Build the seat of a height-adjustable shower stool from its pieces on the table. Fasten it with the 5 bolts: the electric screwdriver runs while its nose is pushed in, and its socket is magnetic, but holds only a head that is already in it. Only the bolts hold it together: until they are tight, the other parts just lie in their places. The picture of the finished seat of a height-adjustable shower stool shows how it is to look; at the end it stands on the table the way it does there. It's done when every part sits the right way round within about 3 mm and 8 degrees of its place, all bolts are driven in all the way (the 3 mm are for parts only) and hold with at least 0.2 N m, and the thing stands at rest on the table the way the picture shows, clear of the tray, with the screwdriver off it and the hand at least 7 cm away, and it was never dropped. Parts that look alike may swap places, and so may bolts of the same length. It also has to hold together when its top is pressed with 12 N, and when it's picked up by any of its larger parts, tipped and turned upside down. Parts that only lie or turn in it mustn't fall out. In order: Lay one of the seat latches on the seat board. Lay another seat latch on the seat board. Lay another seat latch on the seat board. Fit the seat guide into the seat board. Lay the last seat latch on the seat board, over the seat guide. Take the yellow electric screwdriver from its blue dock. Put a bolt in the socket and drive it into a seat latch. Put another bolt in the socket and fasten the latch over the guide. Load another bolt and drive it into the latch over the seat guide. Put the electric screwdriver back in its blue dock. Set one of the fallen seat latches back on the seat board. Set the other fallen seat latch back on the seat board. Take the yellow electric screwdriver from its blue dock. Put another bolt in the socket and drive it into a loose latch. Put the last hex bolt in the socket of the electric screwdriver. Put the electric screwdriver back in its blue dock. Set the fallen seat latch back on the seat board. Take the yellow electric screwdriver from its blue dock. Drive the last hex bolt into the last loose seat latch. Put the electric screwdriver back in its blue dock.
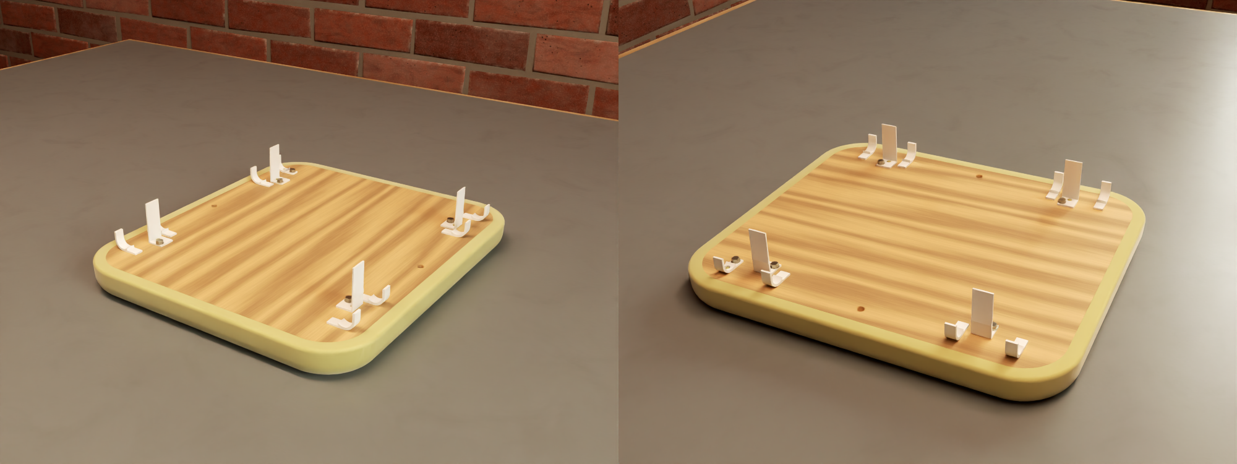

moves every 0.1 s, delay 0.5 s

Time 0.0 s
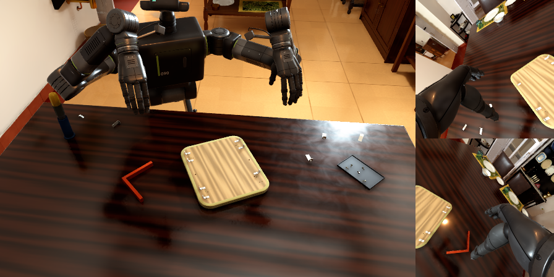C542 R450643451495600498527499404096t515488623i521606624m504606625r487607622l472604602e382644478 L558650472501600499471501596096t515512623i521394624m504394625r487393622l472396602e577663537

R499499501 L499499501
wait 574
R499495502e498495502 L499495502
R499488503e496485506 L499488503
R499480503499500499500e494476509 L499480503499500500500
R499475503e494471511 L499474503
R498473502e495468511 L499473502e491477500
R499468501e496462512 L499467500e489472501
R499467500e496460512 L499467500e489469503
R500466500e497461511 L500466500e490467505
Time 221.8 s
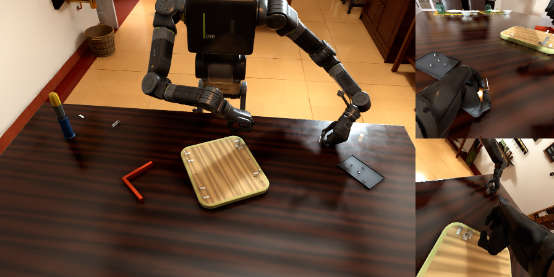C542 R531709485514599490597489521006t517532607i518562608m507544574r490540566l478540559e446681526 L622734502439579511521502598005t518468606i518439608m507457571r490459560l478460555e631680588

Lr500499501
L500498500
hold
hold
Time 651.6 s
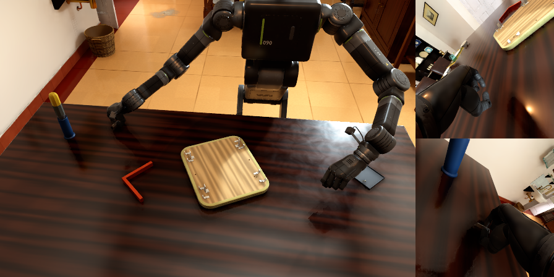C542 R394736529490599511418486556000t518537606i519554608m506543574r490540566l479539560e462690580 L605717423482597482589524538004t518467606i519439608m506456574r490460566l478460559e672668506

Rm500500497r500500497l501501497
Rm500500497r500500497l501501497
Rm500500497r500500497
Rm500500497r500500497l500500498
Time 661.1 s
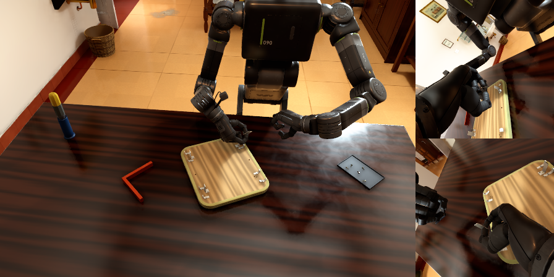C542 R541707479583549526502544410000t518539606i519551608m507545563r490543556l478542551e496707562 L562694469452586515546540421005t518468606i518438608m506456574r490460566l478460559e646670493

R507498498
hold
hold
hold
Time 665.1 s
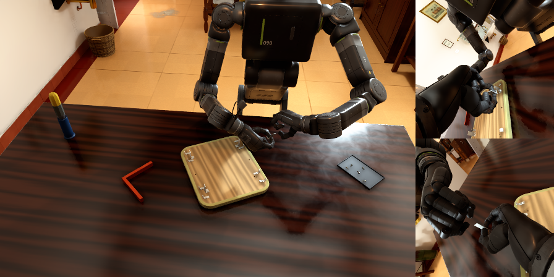C542 R561704472582541541529532410000t518539606i519551608m507545563r490543556l478542551e496704547 L562694469452586515546540421005t518468606i518438608m506456574r490460566l478460559e646670493

hold
hold
hold
hold
hold
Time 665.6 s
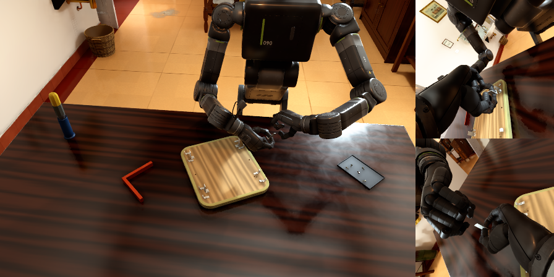C542 R561704472582541541529532410000t518539606i519551607m507545563r490543556l478542551e496704547 L562694469452586515546540421005t518468606i518438608m506456574r490460566l478460559e646670493

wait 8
L500500501
L497506501503501499500
L494512502505502498500
L493513503
L495510503
L498505502
Ri501494497
L500499501
Le502497499
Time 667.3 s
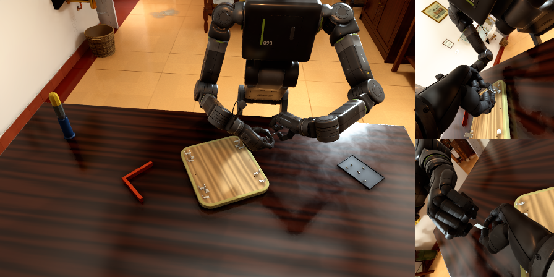C542 R561704472582541541529532410000t518539606i519551607m507545563r490543556l478542551e496704547 L561696469453586519546542422005t518468606i518438608m506456574r490460566l478460559e643671493

hold
hold
hold
Lt500499500i500502499
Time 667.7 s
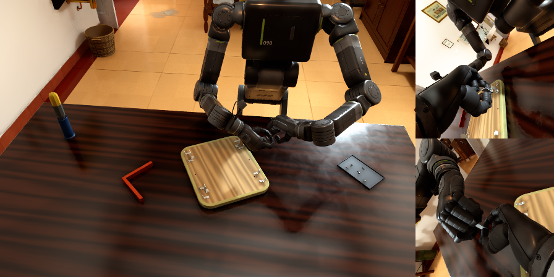C542 R561704472582541541529532410000t518539606i519551608m507545563r490543556l478542551e496704547 L559699470454586520546542422005t518468606i518438608m506456574r490460566l478460559e642672493

Lt500495500i501505500
hold
Li500505500
Li500505500
Lt500499500i500505500
Lt500498500i501505499
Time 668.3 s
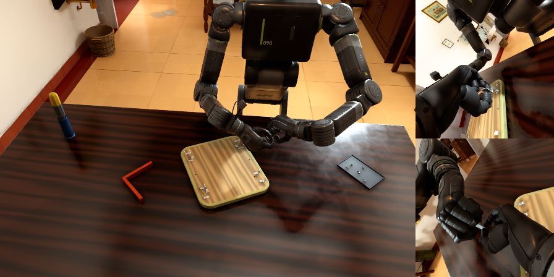C542 R561704472582541541529532410000t518539606i519551608m507545563r490543556l478542551e496704547 L559699470454586520546542422004t518467606i518439608m506456574r490460566l478460559e642671493

Lt500498500
Lt500496500i500500499
Lt500500499i500502499
Lt501498498i501504498m500500499r500500499l501500499
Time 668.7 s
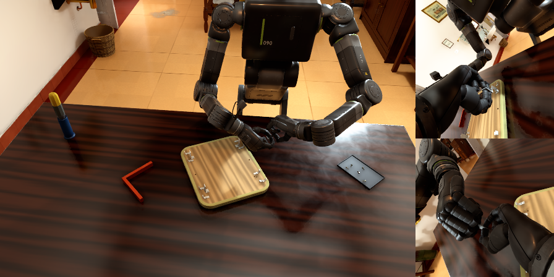C542 R561704472582541541529532410000t518539606i519551608m507545563r490543556l478542551e496704547 L559699470454586520546542422000t518463606i519445608m506456574r490460566l478460559e642671493

Lt501496497i502507496m500500497r500500497l501500497
Ri501494496 Li501506496m500500497
Lt500495497m500500497r500500497l501500497
Li500506497m500500497r500500497
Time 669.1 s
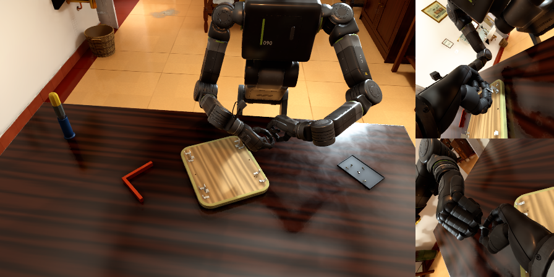C542 R561704472582541541529532410000t518539606i519551608m507545563r490543556l478542551e496704547 L559699470454586520546542422000t518461607i519447608m506456574r490460566l478460559e642671493

Rt500503499i500497499 Lm500500497l500500498
Rt500499500i500500501 Lm500500497r500500497l500500498
Ri500501500 Lm500500497l500500498
Rt500498500i500502500 Lm500500497r500499497l500499498
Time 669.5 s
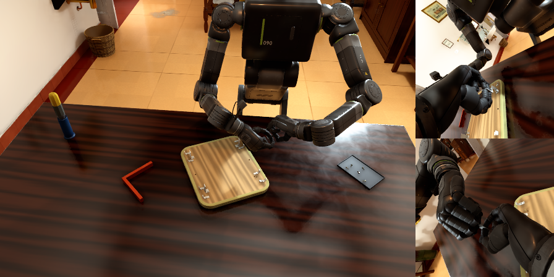C542 R561704472582541541529532410000t518539606i519551608m507545563r490543556l478542551e496704547 L559699470454586520546542422000t518461606i520449608m506456571r490460563l479460557e642671493

Rt500498500 Lm500500497l500499498
Rt500496500i499503500
Rt500492501i498512499m500499505r500499502l500500502 Lm500499498r500499499l500499499
Rt499489501i498515499m500499506r500498506l500499504
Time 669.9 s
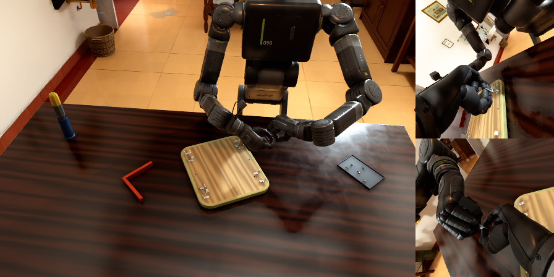C542 R561704472582541541529532410000t518538606i519551609m507545563r490543556l478542551e496704547 L559699470454586520546542422000t517461606i520449608m506456567r490460560l479460554e642671493

Rt500493501i499510499m500499507r500499504 Lr500498499l500499499
Rt500498499i500503500m500500506l501498505
Rt500501499m500500505r500498504
hold
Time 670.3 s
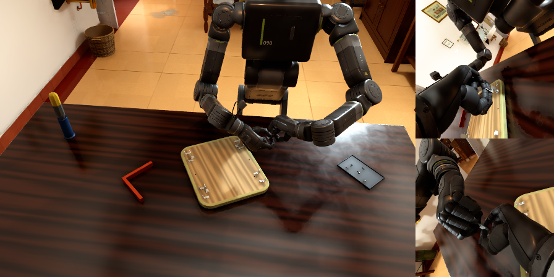C542 R561704472582541541529532410000t518534606i519555609m507545563r490543556l478542551e496704547 L559699470454586520546542422000t517461606i520449608m506456564r490459557l478459552e642671493

Rl500500502 Lt501494497
Rr500500502
hold
Rr500501501
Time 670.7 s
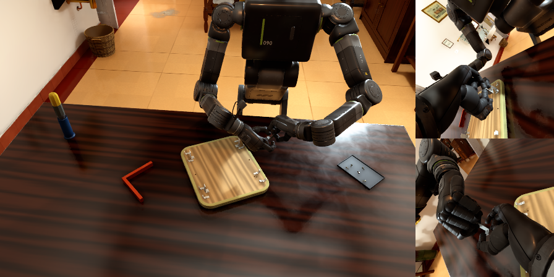C542 R561704472582541541529532410014t518527607i517567608m507543572r490541561l479540557e496704547 L559699470454586520546542422000t517461606i520449608m506455563r490458556l478458551e642671493

hold
Rl500499500
R496499499 Lt502491496i502509494l501500501
R489498496 Lt502487493i502512491
R485498495
R487497496 Lt503486492i503513490
R491497498 Ll500500499
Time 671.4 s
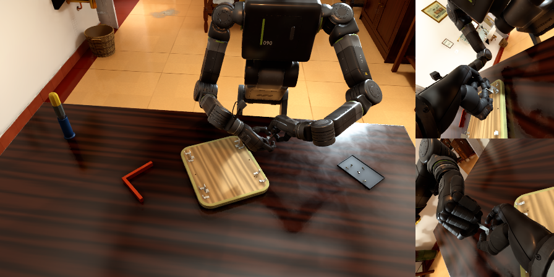C542 R561704472582541541529532410013t517527606i518567608m507544574r490540566l479540559e496704547 L559699470454586520546542422000t517461606i520449608m506455563r490457556l478458551e642671493

R496498500
hold
hold
hold
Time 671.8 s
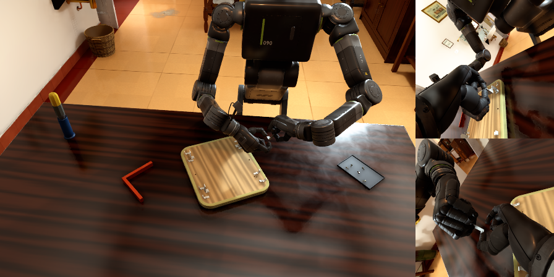C542 R556704470582541541529532410013t517527606i518567608m507544574r490540566l478539559e494703546 L559699470454586520546542422000t518461606i520449608m506455563r490457556l479458551e642671493

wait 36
Lt503487493
hold
hold
hold
hold
hold
hold
hold
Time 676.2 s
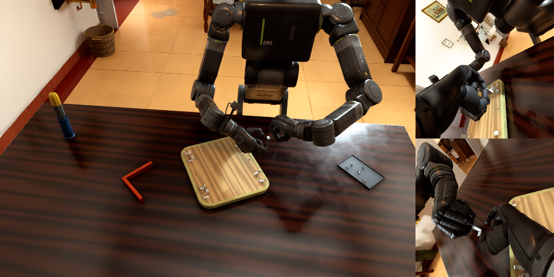C542 R554704470582541541529532410013t517527606i518567608m507544574r490540566l478539559e493702546 L559699470454586520546542422000t518461606i519449608m506455563r490457556l478458551e642671493

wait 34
R500499500 L500499501500499500500
R497500497497498502500 L499500499501496499500
R493501494494496505500 L497502495502491497500
R489503490491494509500 L495504492502486496500
R487503486489493511500 L494504491502483495500
R487503485488493511500 L494504491503482494500
R486503486488493511500 L494504490503482494500
R486504487488492512500 L494504489503482495500
R487504487488492512500 L494504489502482495500
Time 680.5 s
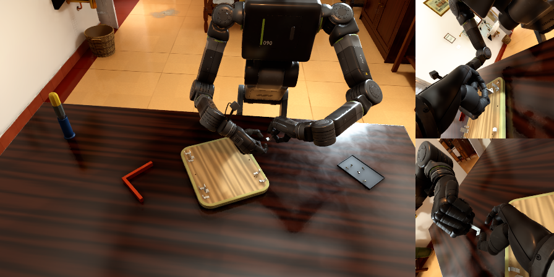C542 R553704468579545541531529409013t517527606i518567608m507544574r490540566l478539559e492701544 L558700469455587518551543425000t518461606i519449608m506455563r490457556l478458551e643672493

R487504487488493512500 L493503489502482495500
R487504487488493512500 L493504489503482494500e505497499
R487504487488493511500 L493504490503482494500
R486505487488492511500 L493504489503482494500
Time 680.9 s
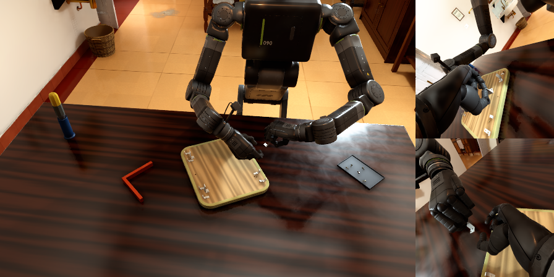C542 R546708461564566540537519409013t517527606i518567608m507544574r490540566l478539559e488697537 L556703463459591510574540446000t518461606i519449608m506455563r490457556l478458551e646673495

R486505487488492511500 L492503489502482495500
R487505488488493512500 L493504489502482495500
R488504488488493512500 L494504489502482495500
R488505488487492512500 L494504489503482494500
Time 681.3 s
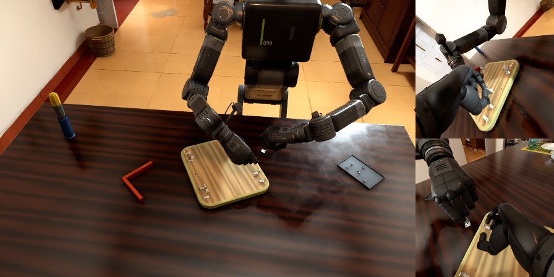C542 R539711456547582533545510411013t517527606i518567608m507544574r490540566l478539559e485692532 L553705458465594504589535469000t518461606i519449608m506455563r490457556l478458551e648673495

R488505488488492511500 L493504489503482494500
R487506488488493511500 L492504488503482494500
R486506488488493511500 L492504489502482495500
R487505488488492512500 L493505489502482495500
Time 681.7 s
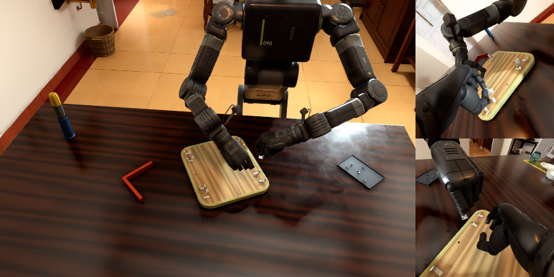C542 R533714449529593522554504416013t517527606i518567608m507544574r490540566l478539559e483689529 L550707453472596500596528495000t518461606i519449608m506455563r490457556l478458551e648672494

R488505489488492512500 L494509491502484495500
R488506489488493511500 L495515493502488496500
R487506488487493511500 L498519497501493498500e492503501
R487506487487492512500 L500519500500497499500
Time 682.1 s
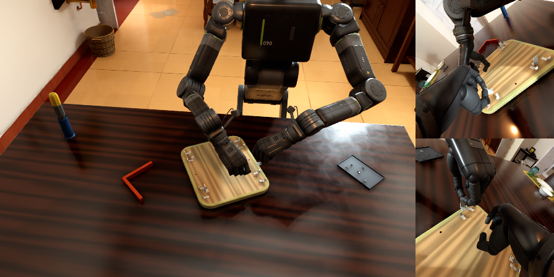C542 R526717443511599508563499422013t517527606i518567608m507544574r490540566l478539559e481687527 L547710448481598498596519521000t518461606i519449608m506455563r490457556l478458551e645670493

R488506488488492511500 L501512501
R489507489489493510500
R491505492491495509500
R494503495494496507500
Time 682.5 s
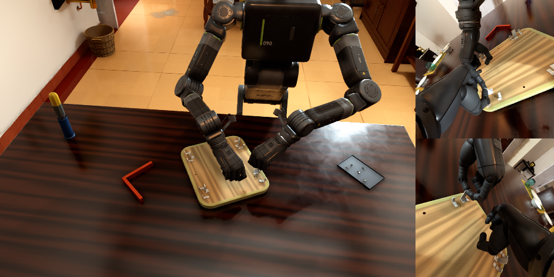C542 R520720437494599491571498430013t517527606i518567608m507544574r490540566l478539559e479685527 L545715444488599498590512541000t518461606i519449608m506455563r490457556l478458551e640670492

R497500497496498503500
R499499499
R500499501500500500500
hold
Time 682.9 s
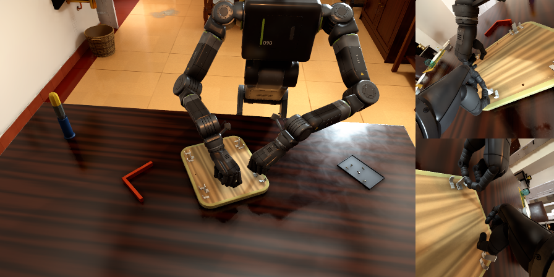C542 R514724431481594473579499439013t517527606i518567608m507544574r490540566l478539559e478685527 L545719444488599498590511542000t518461606i519449608m506455563r490457556l478458551e639671492

hold
Li503514490
hold
hold
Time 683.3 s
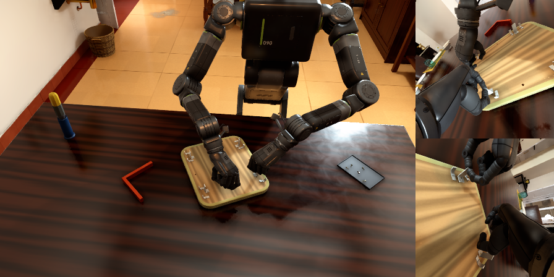C542 R512724430477592468581500441013t517527606i518567608m507544574r490540566l478539559e477685528 L545719444488599498590511542000t518461606i519449608m506455563r490457556l478458551e639671492

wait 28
Lt504487493
hold
hold
Li503513489
hold
hold
hold
hold
hold
hold
hold
hold
hold
hold
hold
hold
hold
hold
hold
hold
hold
hold
hold
hold
hold
hold
hold
hold
hold
hold
hold
L501499500
L502502498501500501500
L502503497502500502500
L502503498
L501500500
hold
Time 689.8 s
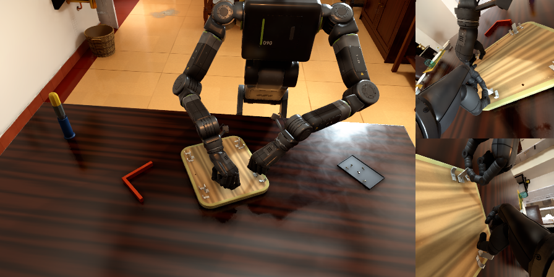C542 R512724430477592469581500441013t517527606i518567608m507544574r490540566l478539559e477685528 L545719444488599498590511542000t518461606i519449608m506455563r490457556l478458551e639671492

hold
hold
hold
hold
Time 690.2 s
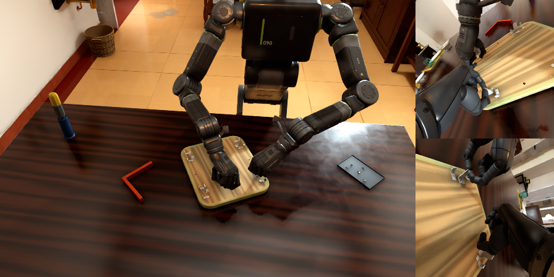C542 R512724430477592469581500441013t517527606i518567608m507544574r490540566l478539559e477685528 L545721443487599500590512542000t518461606i519449608m506455563r490457556l478458551e639672493

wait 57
L500499501501501499500
hold
L501500501
hold
L501500501
hold
L500500501
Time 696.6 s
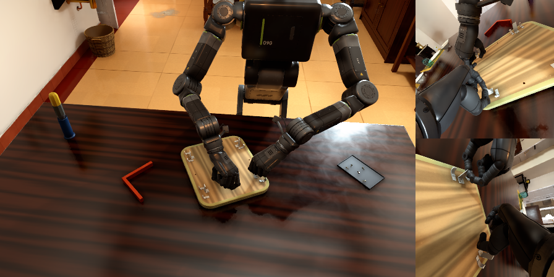C542 R512724430477592469581500441013t517527606i518567608m507544574r490540566l478539559e477685528 L545721443488599501590511542000t518461606i519449608m506455563r490457556l478458551e639671492

hold
L501500500
hold
hold
L500499501
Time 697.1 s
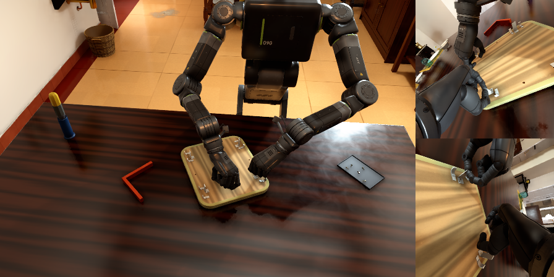C542 R512724430477592469581500441013t517527606i518567608m507544574r490540566l478539559e477685528 L546721443488599501590511542000t518461606i519449608m506455563r490457556l478458551e638671492

L500500501
hold
hold
hold
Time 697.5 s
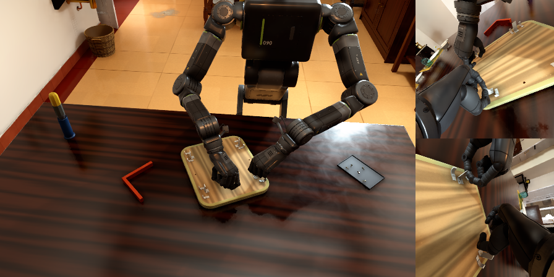C542 R512724430477592469581500441013t517527606i518567608m507544574r490540566l478539559e477685528 L546722443488599501590511542000t518461606i519449608m506455563r490457556l478458551e638672492

hold
hold
hold
hold
hold
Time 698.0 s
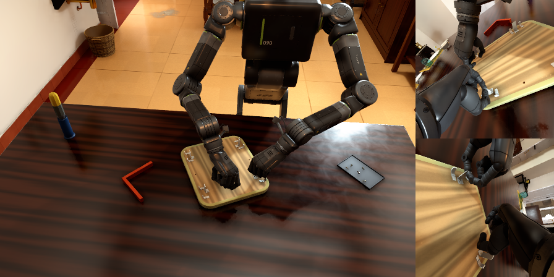C542 R512724430477592469581500441013t517527606i518567608m507544574r490540566l478539559e477685528 L545722443488599501590511542000t518461606i519449608m506455563r490457556l478458551e638672492

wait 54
Lt503489495i502511491
Lt503492497i502509494
Lt502495498i501505496
Lt500499500i500501500
Lt500501499i500499500
Lt500502500i500498501
Lt500502500i500498500
Lt500502500i500498500
Li500497500m500500501r500500501l500500501
Lt499500500i499496500m500501505r500500503l500502504
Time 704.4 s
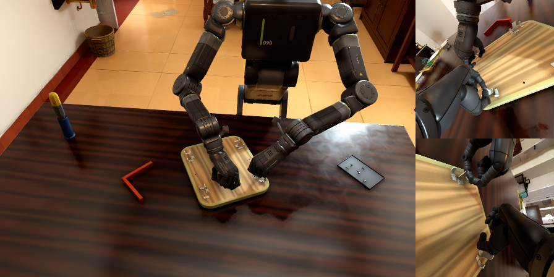C542 R512724430477592469581500441013t517527606i518567608m507544574r490540566l478539559e478685528 L545722443488599501590511542000t518461606i520449608m506455563r490457556l478458551e638672492

Lt500502500i499494499m500502507r500501503l501503504
Lt500503500i499494499m500501507r500502506l500501504
Lm500500503l500500503
Lm500500502r500500504l500500503
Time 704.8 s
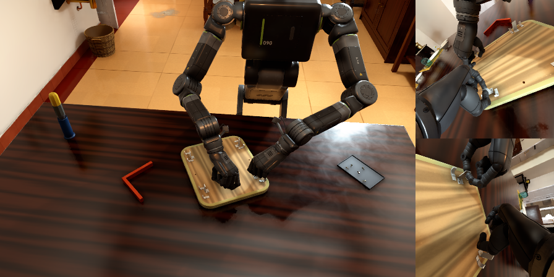C542 R512724430477592469581500441013t517527606i518567608m507544574r490540566l478539559e478685528 L545722443488599501590511542000t518464606i519447608m506455563r490457556l478458551e638672493

Lm500500502r500500502
Lr500500502l500500502
Lm500500502
Lm500499502r500500501l501500502
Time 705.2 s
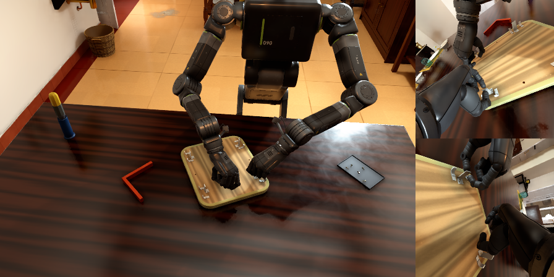C542 R512724430477592469581500441013t517527606i518567608m507544574r490540566l478539559e477685528 L545722443488599501590511542002t518466606i518440608m506457570r490459560l478461555e638672493

hold
hold
hold
hold
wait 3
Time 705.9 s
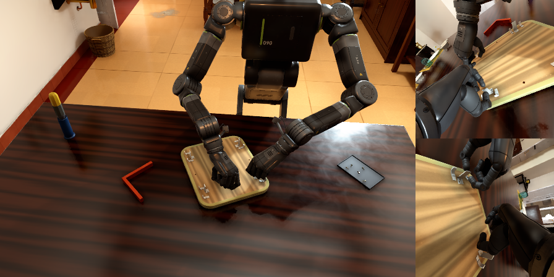C542 R512724430477592469581500441013t517527606i518567608m507544574r490540566l478539559e477685528 L545722443488599501590511542005t518467606i518438608m506456574r490459566l479461560e638672492

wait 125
L501498501
L501492501
L502486501
L501483500
L501485500
L501490500
L501496501
hold
hold
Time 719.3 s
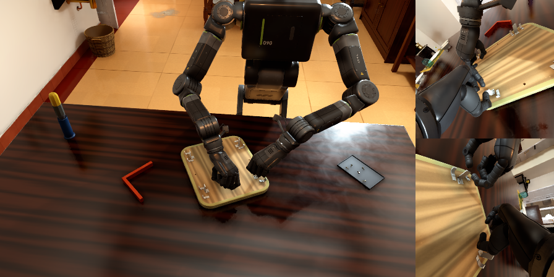C542 R512724430477592469581500441013t517527606i518567608m507544574r490540566l478539559e477685528 L546719443488599501590511542005t518467606i518438608m506456574r490459566l479461560e639671492

hold
hold
hold
hold
B499497500
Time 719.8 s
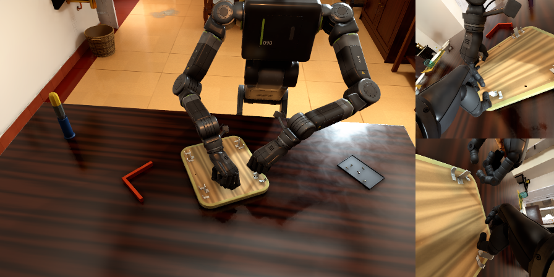C542 R512724430477592469581500441013t517527606i518567608m507544574r490540566l478539559e477685528 L546715443488599501590511542005t518467606i518438608m506456574r490459566l479461560e639669491

B497490500
B495482500
B492474500
B490467501
B488461501
B486455501
B484449500
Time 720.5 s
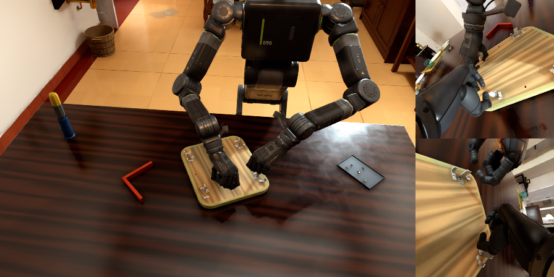C542 R511724430477592469581500441013t517527606i518567608m507544574r490540566l478539559e476685528 L545716443487599501590511542005t518467606i518438608m506456574r490459566l479461560e638669492

B484445501
B482440501
B481438501
B480435500
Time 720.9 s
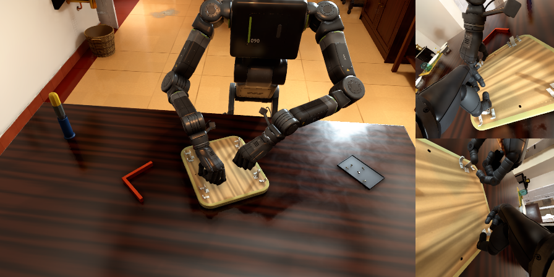C542 R498724436477592469581500441013t517527606i518567608m507544574r490540566l478539559e463685534 L531715449488599501590511542005t518467606i518438608m506456574r490459566l479461560e625669498

B480434501
B480434501
B481436501
L501499500 B481437501
